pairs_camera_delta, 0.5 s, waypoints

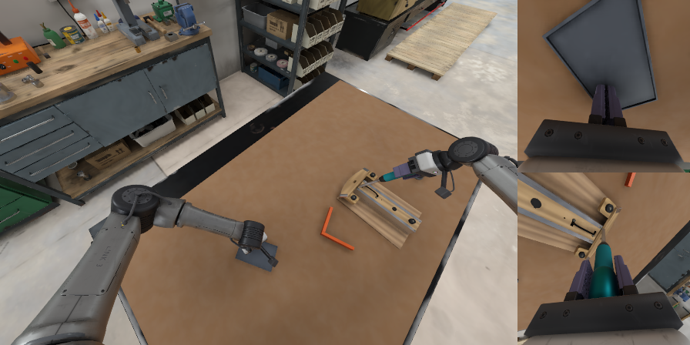R 514 2 621, -39 33 86, -92 -17 -35, 34. L -21 283 694, 0 50 87, -83 49 -28, 3. Base. Head 0 60. Camera 763, 0 -50 -87

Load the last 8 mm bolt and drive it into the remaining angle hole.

R: position x=+0 y=-1 z=-1 rotation rx=+0.0 ry=-0.1 rz=+0.0 grip=-34 | L: position x=+0 y=-1 z=+0 grip=+11 | base forward=+0 left=+0 turn_left=+0.0
